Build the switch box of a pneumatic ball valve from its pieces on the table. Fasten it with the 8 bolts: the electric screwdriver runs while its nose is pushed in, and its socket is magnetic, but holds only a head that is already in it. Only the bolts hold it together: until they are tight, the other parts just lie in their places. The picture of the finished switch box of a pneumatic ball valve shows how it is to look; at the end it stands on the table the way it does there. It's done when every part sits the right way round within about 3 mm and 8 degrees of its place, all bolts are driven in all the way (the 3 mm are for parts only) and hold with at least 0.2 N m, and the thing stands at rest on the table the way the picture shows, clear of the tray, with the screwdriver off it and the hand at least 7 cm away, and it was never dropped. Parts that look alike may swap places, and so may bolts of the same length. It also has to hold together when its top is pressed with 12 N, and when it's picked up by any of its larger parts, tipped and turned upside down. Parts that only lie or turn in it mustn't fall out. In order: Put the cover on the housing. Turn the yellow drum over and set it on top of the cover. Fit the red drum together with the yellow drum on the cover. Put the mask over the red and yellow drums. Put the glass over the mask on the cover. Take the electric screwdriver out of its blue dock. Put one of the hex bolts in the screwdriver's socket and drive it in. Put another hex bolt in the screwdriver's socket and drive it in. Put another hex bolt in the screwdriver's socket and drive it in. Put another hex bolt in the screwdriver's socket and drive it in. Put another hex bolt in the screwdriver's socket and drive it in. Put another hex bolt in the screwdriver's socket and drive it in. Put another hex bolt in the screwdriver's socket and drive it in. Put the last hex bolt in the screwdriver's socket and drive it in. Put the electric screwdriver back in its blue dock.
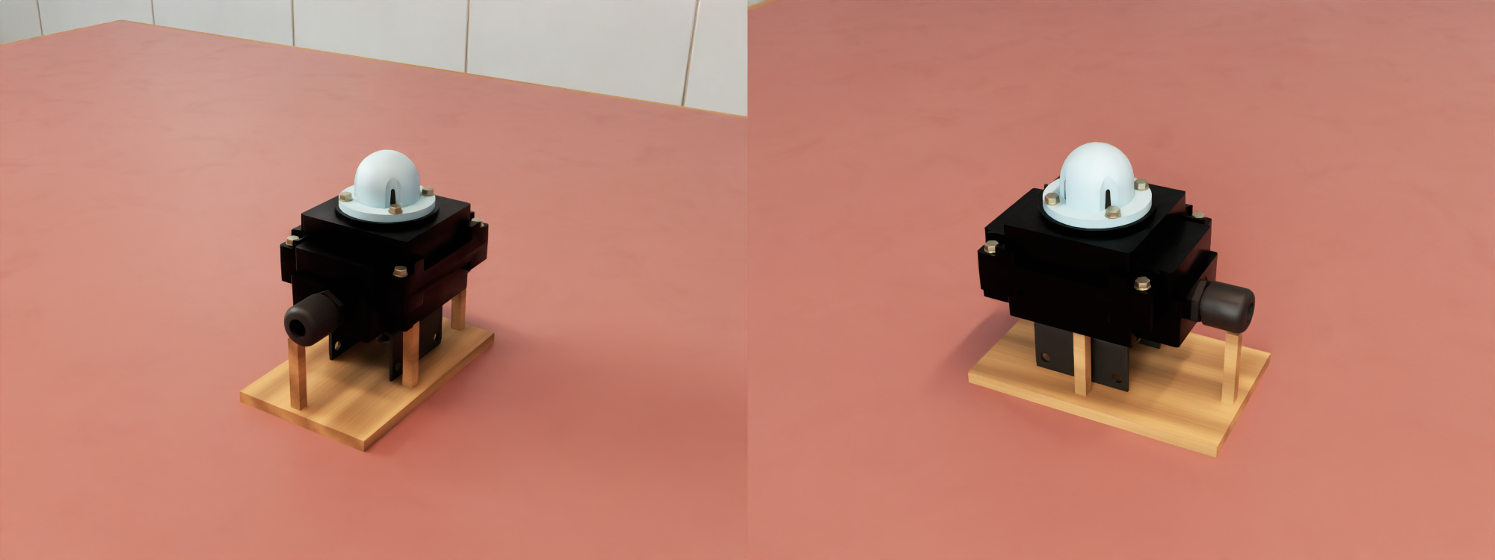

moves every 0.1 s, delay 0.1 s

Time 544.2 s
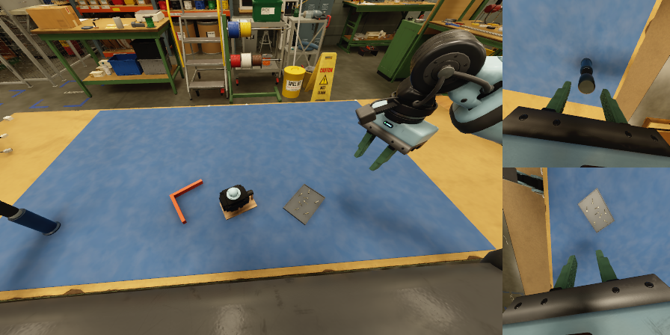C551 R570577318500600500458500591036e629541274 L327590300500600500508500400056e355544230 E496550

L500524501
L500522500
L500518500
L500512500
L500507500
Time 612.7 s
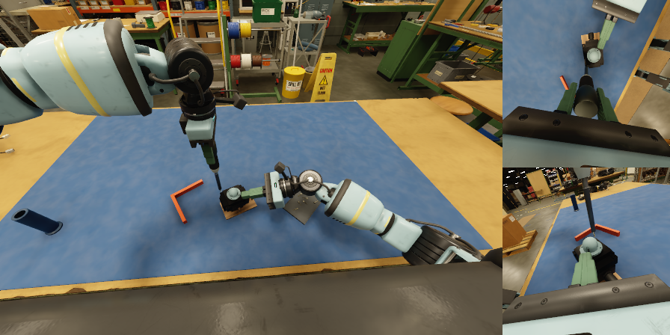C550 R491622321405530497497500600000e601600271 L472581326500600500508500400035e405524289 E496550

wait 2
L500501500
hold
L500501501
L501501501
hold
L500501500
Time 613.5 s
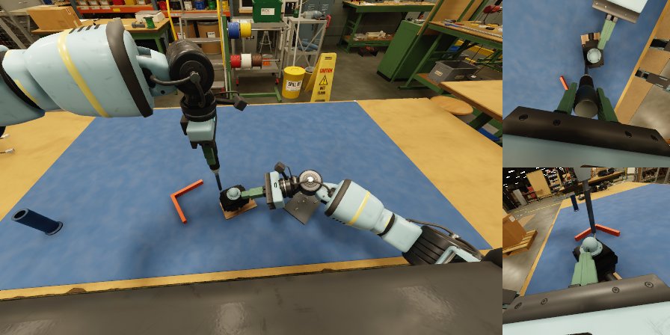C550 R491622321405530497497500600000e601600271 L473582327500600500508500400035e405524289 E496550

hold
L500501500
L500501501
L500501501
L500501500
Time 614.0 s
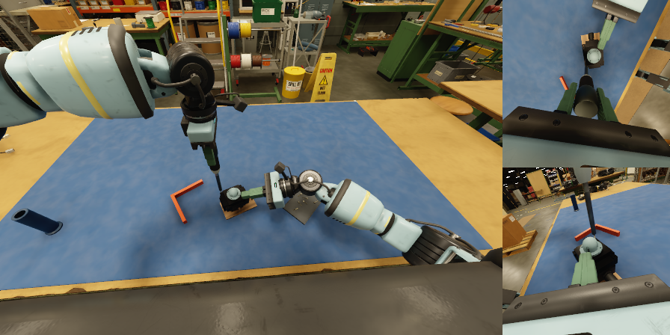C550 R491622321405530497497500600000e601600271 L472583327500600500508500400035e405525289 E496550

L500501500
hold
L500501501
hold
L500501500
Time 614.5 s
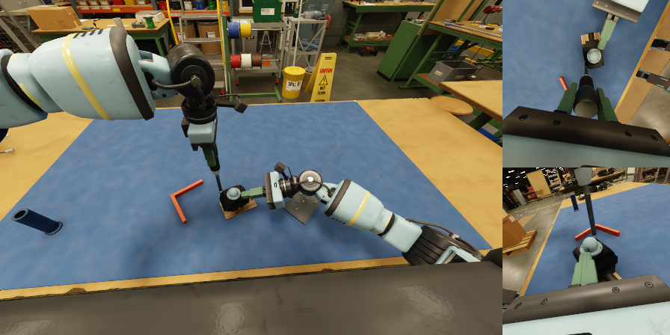C550 R491622321405530497497500600000e601600271 L472584327500600500508500400035e405525289 E496550

hold
hold
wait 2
Le498530505
hold
hold
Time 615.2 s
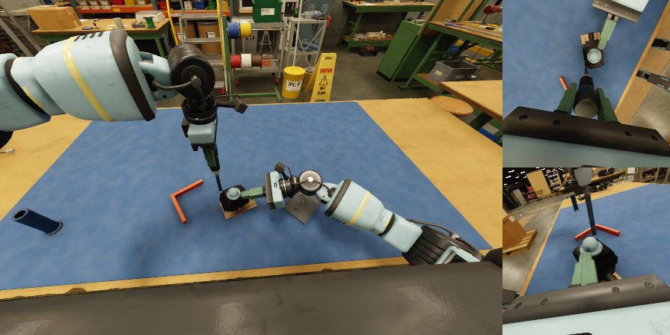C550 R491622321405530497497500600000e601600271 L473583326500600500508500400035e405530290 E496550

hold
R501506499
hold
hold
hold
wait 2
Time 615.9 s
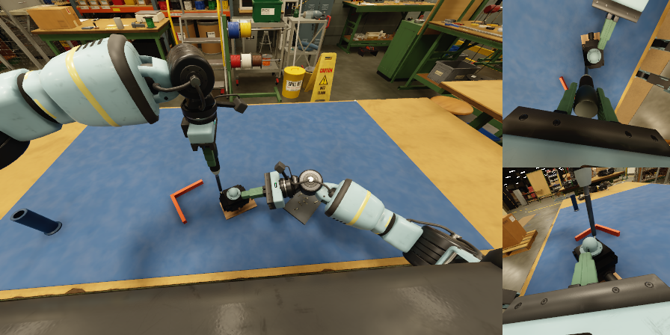C550 R491622320405530497497500600000e601600271 L472583326500600500508500400035e405532290 E496550

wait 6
L500500501
L501501501
L501501500
L500501500
hold
hold
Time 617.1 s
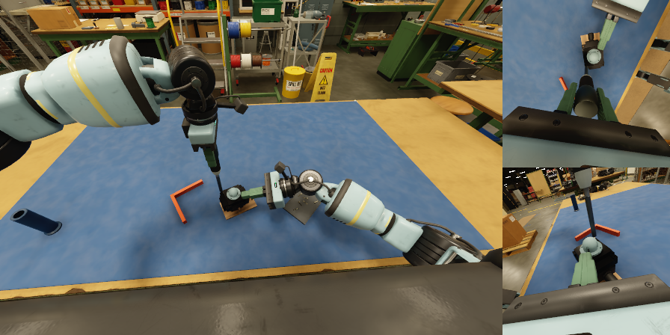C550 R491622320405530497497500600000e601600271 L473584326500600500508500400035e405533290 E496550

L500501500
hold
hold
L500501501
Le500510502
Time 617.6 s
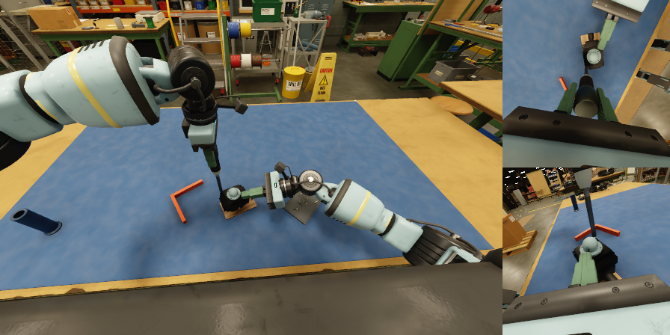C550 R491622321405530497497500600000e601600271 L473584326500600500508500400035e405533290 E496550

hold
hold
hold
hold
hold
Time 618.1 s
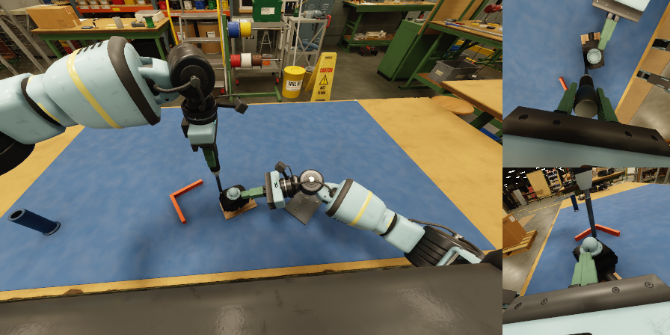C550 R491621320405530497497500600000e602599271 L473583326499600500508500400035e405534290 E496550

hold
hold
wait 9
L500501500
L500503500
L500504500
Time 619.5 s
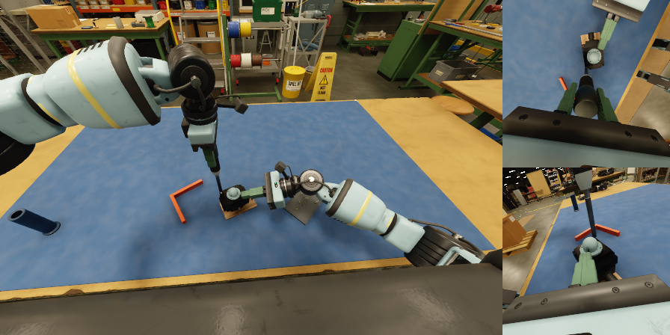C550 R491621320405530497497500600000e602599271 L473584326499600500508500400035e405534290 E496550

L500504501
L500504501
L500503500
L500503500
L500504500
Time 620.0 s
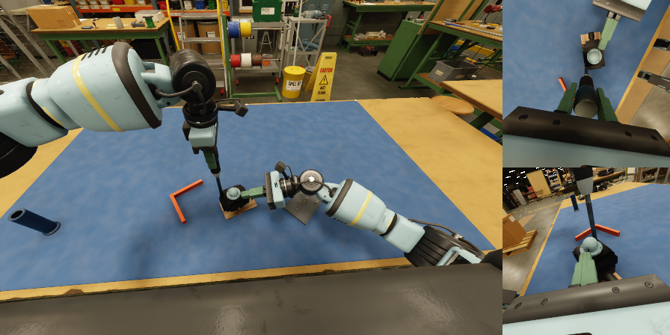C550 R491621320405530497497500600000e602599271 L473585326499600500508500400035e405535290 E496550

L500505501
hold
L500504501
L500505500
hold
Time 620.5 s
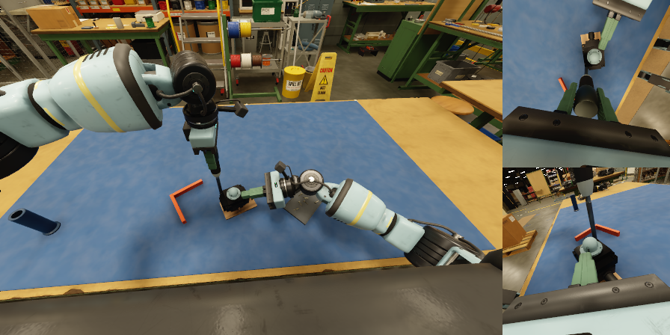C550 R491621320405530497497500600000e602599271 L473586326499600500508500400035e405536290 E496550

hold
L500505501
hold
hold
hold
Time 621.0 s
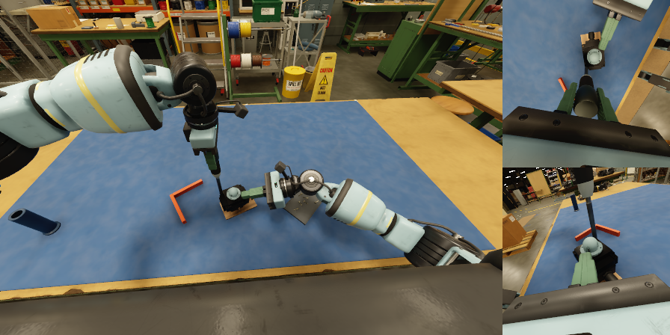C550 R491621320405530497497500600000e602600271 L473586326499600500508500400035e405536290 E496550

L500505500
hold
L500505501
hold
hold
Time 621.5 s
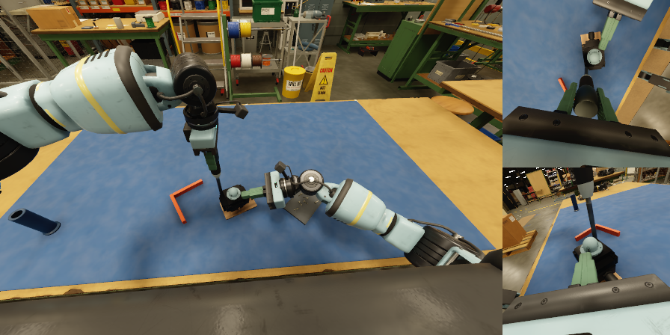C550 R491621320405530497497500600000e602599271 L473586326499600500508500400035e405536290 E496550

L500505500
hold
L500505501
L500505501
hold
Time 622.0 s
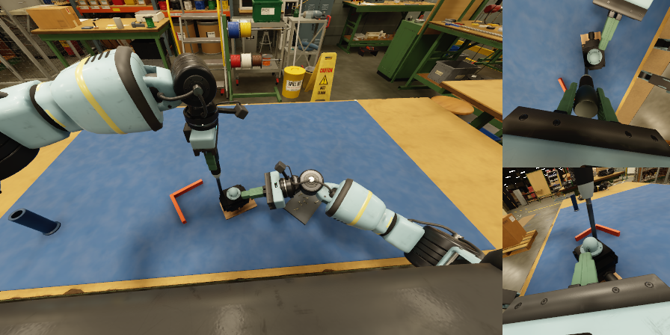C550 R491621320405530497497500600000e602599271 L473587326499600500508500400035e405536290 E496550

hold
L500505501
hold
L500505500
L500505500
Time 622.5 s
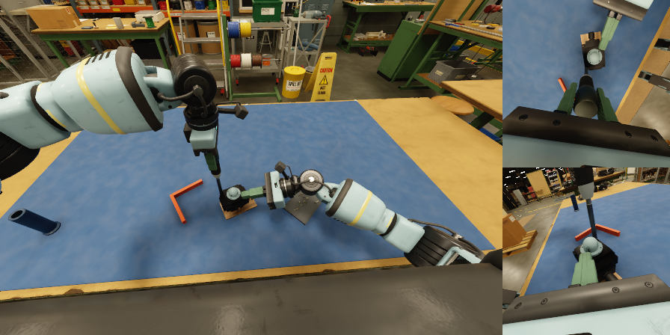C550 R491621320405530497497500600000e602599271 L473587326499600500508500400035e405536290 E496550

hold
L500505501
hold
L500505501
hold
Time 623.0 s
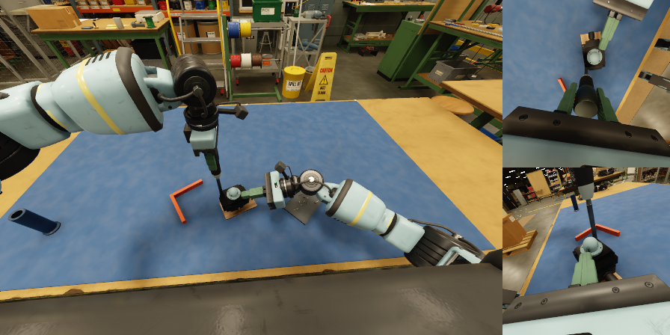C550 R491621320405530497497500600000e602599271 L473587326499600500508500400035e405536290 E496550

hold
L500506500
hold
L500505501
hold
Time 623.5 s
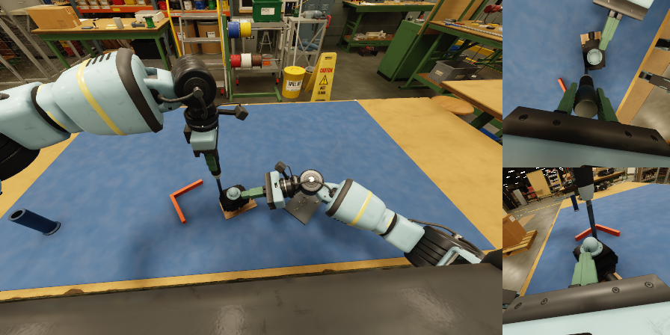C550 R491621320405530497497500600000e602600271 L473587326499600500508500400035e405536290 E496550

hold
hold
L500505500
hold
hold
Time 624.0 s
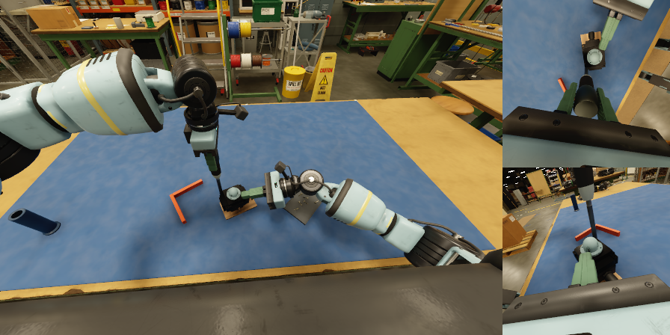C550 R491621320405530497497500600000e602599271 L473587326499600500508500400035e405536290 E496550

L500506501
hold
hold
hold
hold
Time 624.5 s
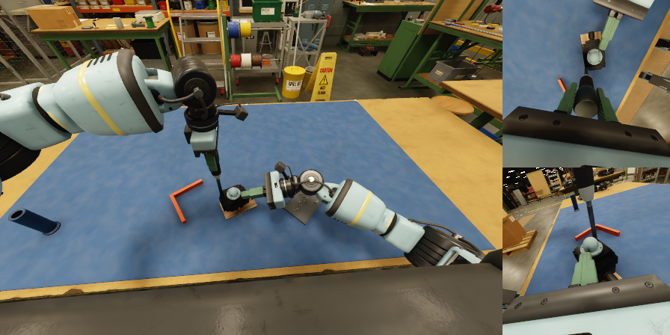C550 R491621320405530497497500600000e602599271 L473588326499600500508500400035e405537290 E496550

hold
hold
hold
Le505546501
hold
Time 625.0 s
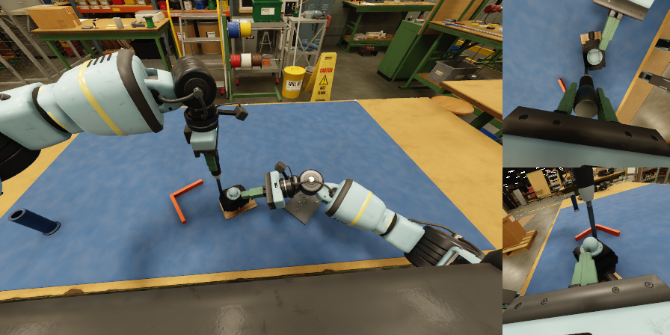C550 R491621320405530497497500600000e601600271 L473588326499600500508500400035e405537291 E496550

L499506501
hold
hold
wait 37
L500503501
L500500501e498494500
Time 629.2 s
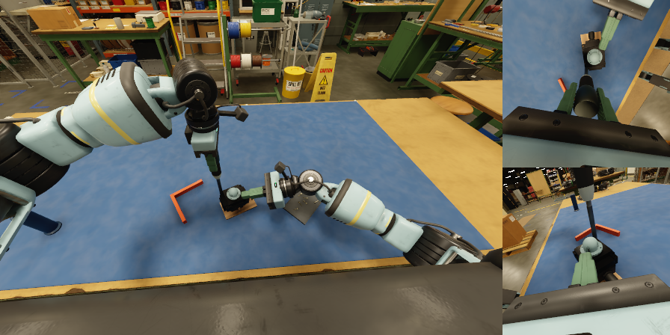C550 R491621320405530497497500600000e601600271 L473589326499600500508500400035e406548291 E496550

L500496500
R501505500 L500491500e498487500
R502500500 L500482500
R504495499498501498514 L500475500
R509492500492503496510 L500475500e502480500
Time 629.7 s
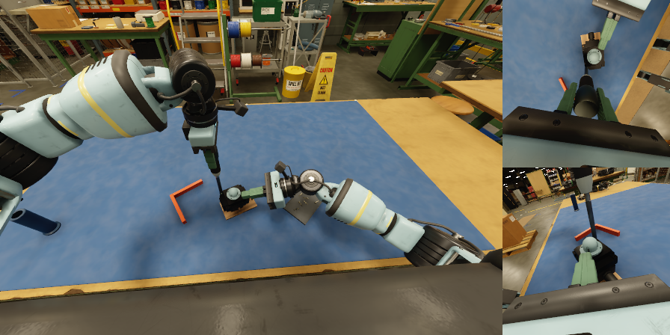C551 R491621320405530497497500600000e602599271 L473584326500600500508500400035e405542291 E496550

R514492500485506492500 L500477500e501475498
R516498499478509489500 L500483500
R517502499474512487500 L500490500
R517506499473513486500 L500497500
R518504500474515486500
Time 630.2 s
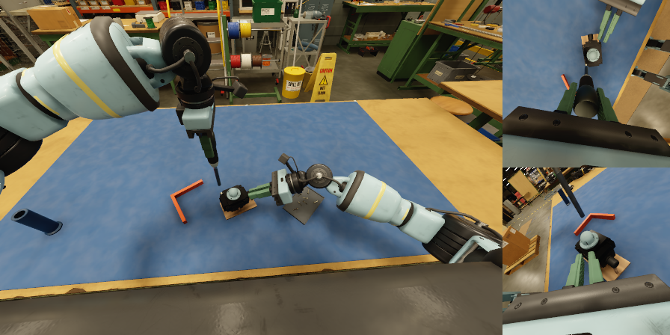C550 R498620320410544498513530594010e609590275 L473575326500600500508500400035e406535291 E496550

R517505499474517486500
R517505499475518486500
R517505499476519486500
R517505499477520486500
R517506499478522486500
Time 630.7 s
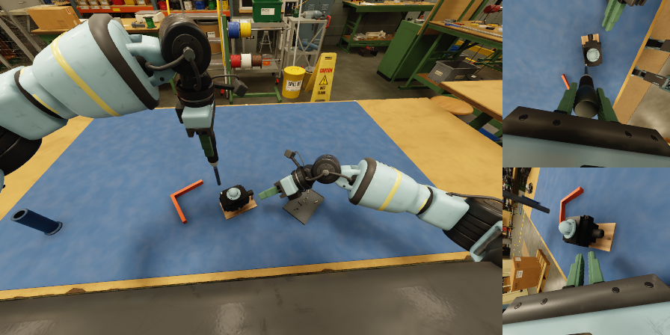C551 R508622320425566498551560562010e614580279 L473574326500600500508500400035e406535291 E496550

R516506499479523486500
R516505499480524487500
R516505500481525487500
R517506500483526486500
R516505499484526486500
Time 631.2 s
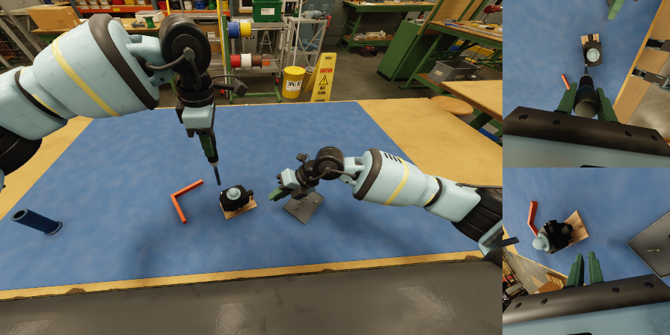C551 R517625320443582499582557508010e614574281 L473574326500600500508500400035e406535291 E496550

R516506498486527487500e498493507
R516506499487528486500
R518506500488528486500
R517504500490529487500
R517506499491530487500
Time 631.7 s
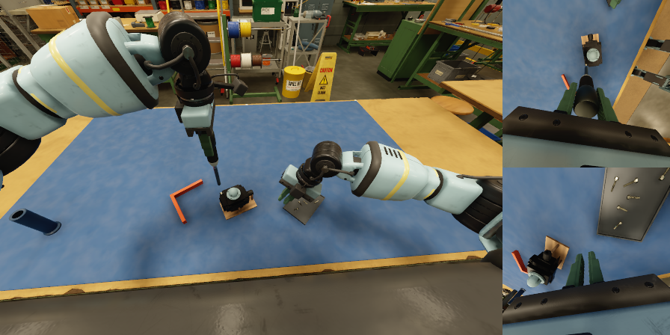C551 R526627319466594499583530452010e613570284 L473573326500600500508500400035e406535291 E496550

R517506499493530486500
R517507500495530486500
R516507500496529487500
R514508499497527489500e494499505
R512508499499522490500
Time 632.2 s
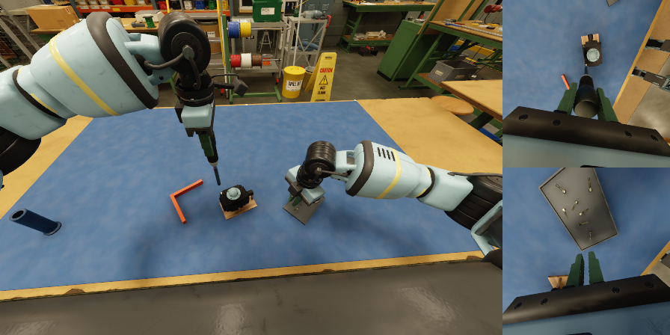C551 R535631319490600500548505412010e610571286 L473574326500600500508500400035e406535291 E496550

R507509500500513494500
R502510500500505498500
R501507499
hold
hold
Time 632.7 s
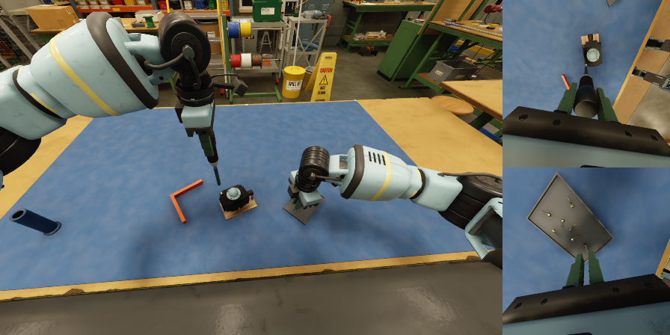C551 R539635319500600500527500404010e609572287 L473574326500600500508500400035e406535291 E496550

hold
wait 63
R500502500
R500504500
R500508500
R500513500500499500500
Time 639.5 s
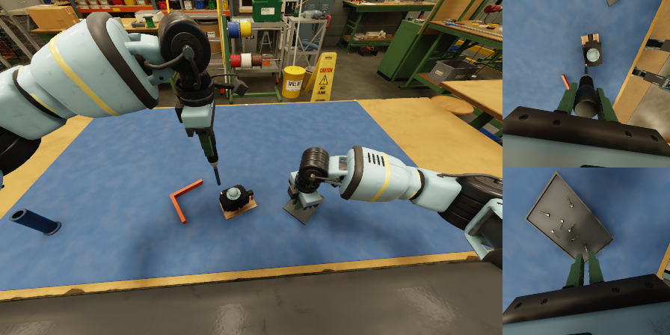C551 R539636319500600500527500404010e609572287 L473574326500600500508500400035e406535291 E496550

R500515500
R500513500
R500510500
R499508500
R500505500
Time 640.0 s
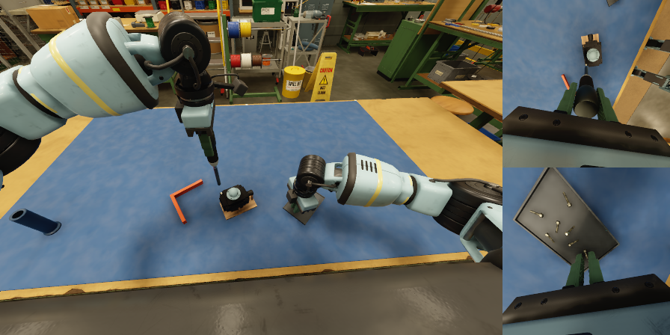C551 R539643319500600500528500404010e608575286 L473574326500600500508500400035e406535291 E496550

R500503500
hold
hold
R500500500500500500490
hold
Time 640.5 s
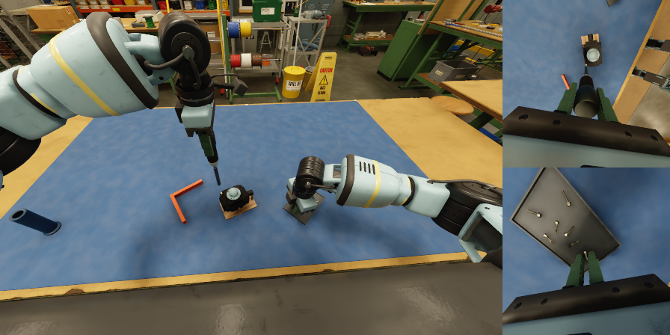C551 R539644319500600500528500404008e607576286 L473574326500600500508500400035e406535291 E496550

hold
hold
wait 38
R500495500 L503496500
R500490500500499500500 L506492500e506492501
R498485500499493503500 L515489499e512482502
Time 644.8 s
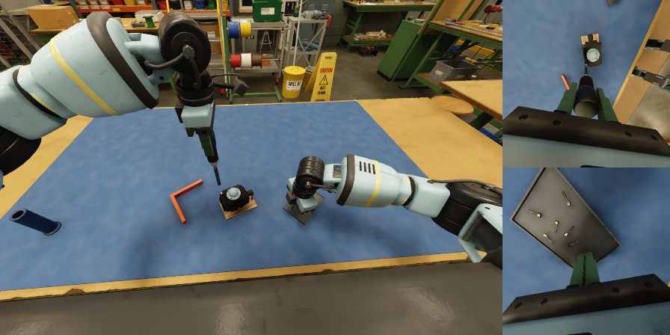C551 R539644319500600500528500404002e607576286 L473573326500600500508500400035e407534291 E496550

R496483501499486506500 L525487498e520479504
R494486501499479510500 L535487498
R492489503500473514500 L543486498
R490492503502471515500 L546489497
R490492502503471515500 L545491497
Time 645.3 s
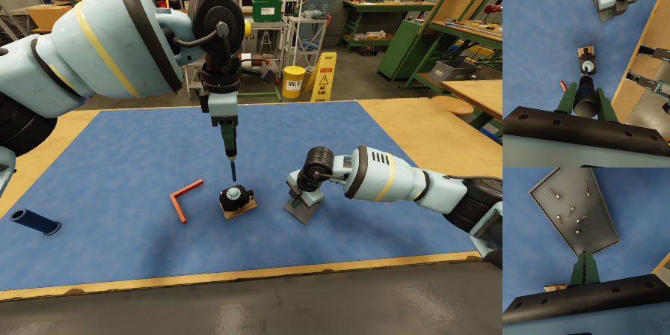C551 R536636319486599497556505417002e611572285 L488567325500600500508500400035e420526294 E496550

R489492502505470516500 L540497498
R490492502506470517500 L532503499501500499500
R490492502508472517500e507499494 L518507500
R490492503510472517500 L506508500
R490492502511473517500 L499506500
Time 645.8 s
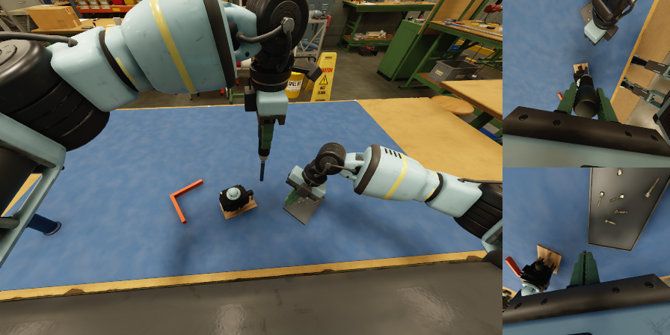C551 R530632321460591491585534459002e615572282 L507566324500600501508501400035e437525295 E496550

R490493502512474517500
R491492502514474518500
R491492502515475518500
R491492502517477518500
R490492502518478519500
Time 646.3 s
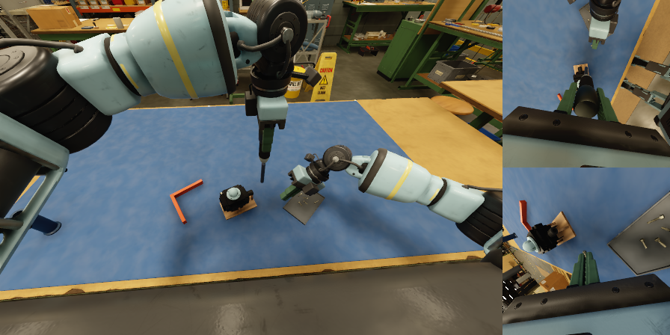C551 R525628322437577486576564513002e616576278 L507568325500600501508501400035e436526296 E496550

R490492502519479519500
R490492502520480519500
R491491502521482519500
R491491502522483519500
R491492503523484520500
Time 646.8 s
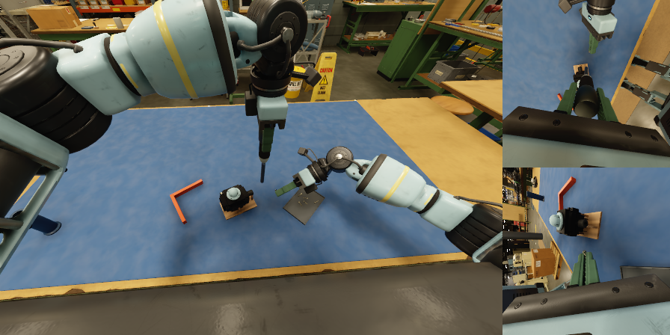C551 R520623323419556482536571561002e615583275 L507568325500600501508501400035e436526295 E496550

R491492503524485520500
R491491502525487520500
R491491502525489520500
R490491502525491520500
R490491502525492520500
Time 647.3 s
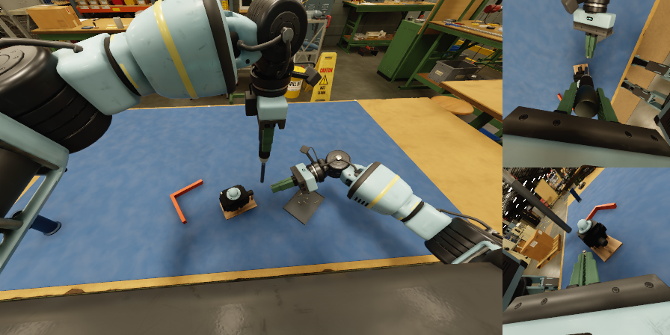C551 R515618325407532480494541591002e609593272 L507568325500600501508501400035e436526296 E496550

R489493502523494518500
R487494500519496515500
R487497498512498509500
R488499498
R492499499
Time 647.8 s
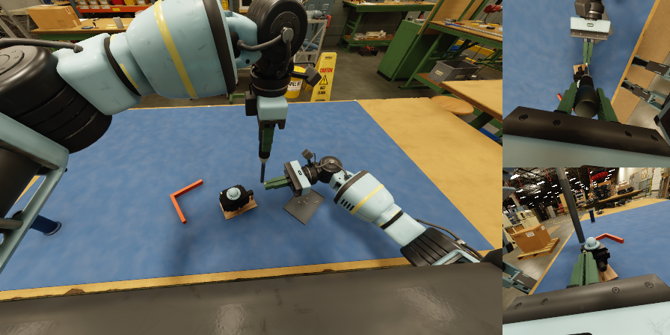C551 R509614325403511478478501598002e600601270 L507568325500600501508500400035e436526295 E496550

hold
hold
R500501499
hold
hold
hold
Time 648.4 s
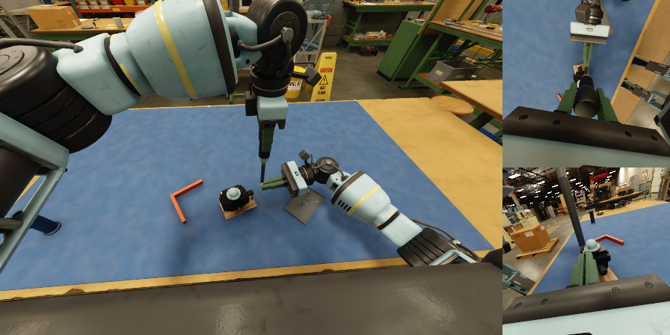C551 R507614325403511478478500598002e599602270 L507568325500600501508501400035e436526295 E496550

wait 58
L500502499
L499504499
L499505500
R500499500 L500505501
L500504500
L500503500
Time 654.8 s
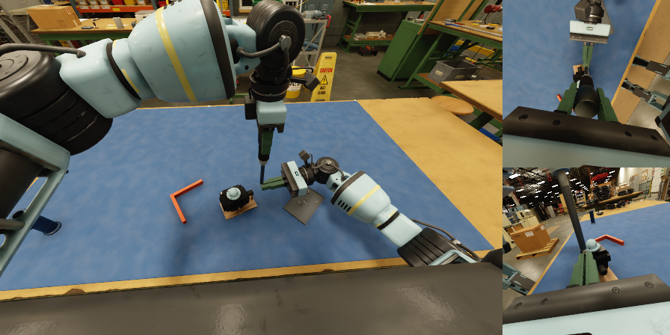C551 R507614325403511478478500598002e599602270 L507571324500600501508500400035e436528296 E496550

L500502500
L501502500
hold
L500501501
L499501501
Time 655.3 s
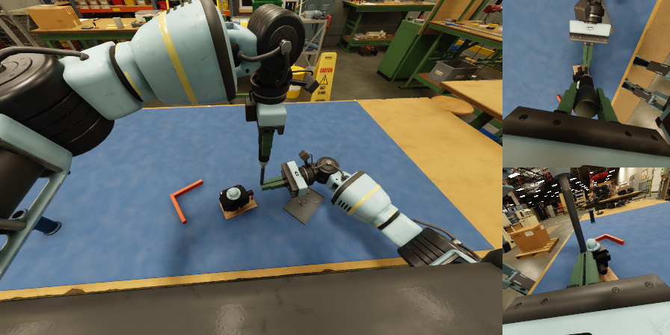C551 R507615325403512479478500598002e599601270 L507571324500600500508500400035e436528296 E496550

hold
L499502499
hold
L500501499
hold
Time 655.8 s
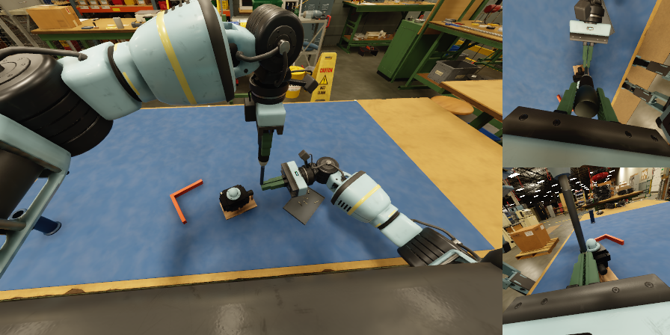C551 R507615325403512479478500598002e599601270 L507571324501600501508501400035e436528296 E496550

L501502500
L500504500
L500506500
L500507500
L501507500
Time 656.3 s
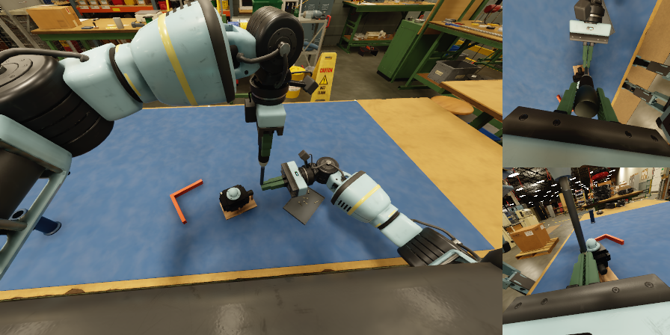C551 R507615325403512479478500598002e599601270 L507572325500600501508501400035e436528296 E496550

L501507499
hold
L501504500
hold
R500498500
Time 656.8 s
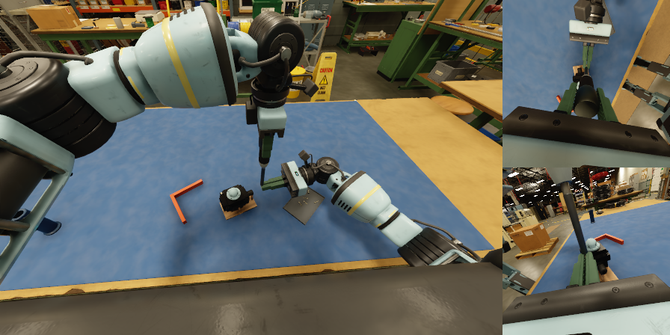C551 R507615325403512479479500598002e599601270 L507573325500600501508501400035e436529296 E496550

L500500500
L500498500
L500499500
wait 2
L500501499
hold
